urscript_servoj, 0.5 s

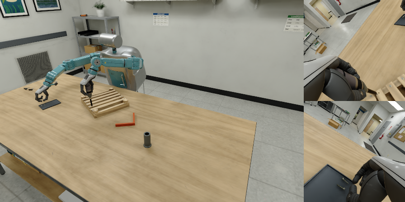R joints 102 35 -85 63 53 -51 58, 799 -279 27, 19 12 -97, 95 -28 15, 0, tips 17 37 106, 18 57 108, 6 43 74. L joints 129 33 -95 67 93 -71 19, 712 207 190, -8 3 -100, -96 28 9, 25, tips 19 -27 123, 23 -67 124, 6 -67 124. Torso joints 109. Base. Camera 1487 1180 761, -75 -45 -49, -50 87 -2
servoj([1.7794, 0.6155, -1.4777, 1.1041, 0.9233, -0.8937, 1.0176]) # right
rq_move(255) # right
set_thumb([0.017, 0.037, 0.106]) # right
set_index([0.018, 0.057, 0.108]) # right
set_middle([0.006, 0.043, 0.074]) # right
servoj([2.2534, 0.5691, -1.6596, 1.1724, 1.6174, -1.2429, 0.3364]) # left
rq_move(188) # left
set_thumb([0.019, -0.027, 0.123]) # left
set_index([0.023, -0.067, 0.124]) # left
set_middle([0.006, -0.067, 0.124]) # left
set_torso([0.109])
set_base([0.000, 0.000, 0.0000])

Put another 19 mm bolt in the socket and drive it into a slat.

servoj([1.7793, 0.6164, -1.4777, 1.1055, 0.9228, -0.8937, 1.0183]) # right
set_thumb([0.017, 0.038, 0.106]) # right
set_middle([0.006, 0.044, 0.074]) # right
servoj([2.2599, 0.5638, -1.6921, 1.1862, 1.6275, -1.2172, 0.3547]) # left
rq_move(228) # left
set_thumb([0.020, -0.059, 0.110]) # left
set_index([0.021, -0.051, 0.119]) # left
set_middle([0.005, -0.053, 0.118]) # left
